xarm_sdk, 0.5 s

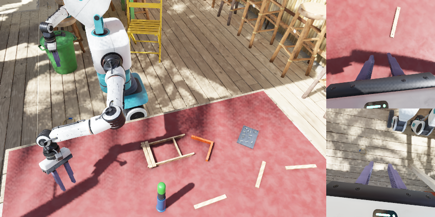R 370 -281 168, 0 0 -100, 1 100 0, 49. L 382 624 99, -10 39 -92, 81 57 15, 45. Base. Camera 151 1284 1186, -23 -66 -72, -95 32 1
right.set_servo_cartesian([370.0, -280.9, 168.4, 179.8, 0.2, 179.7])
right.set_gripper_position(327)
left.set_servo_cartesian([382.3, 624.4, 98.9, 170.4, -21.9, 128.7])
left.set_gripper_position(300)
base.move(0.0, 0.0, 0.0)

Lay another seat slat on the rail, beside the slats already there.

right.set_servo_cartesian([369.7, -281.1, 168.7, 179.8, 0.2, 179.7])
left.set_servo_cartesian([387.9, 735.0, 78.6, 175.8, -31.9, 110.8])
left.set_gripper_position(274)
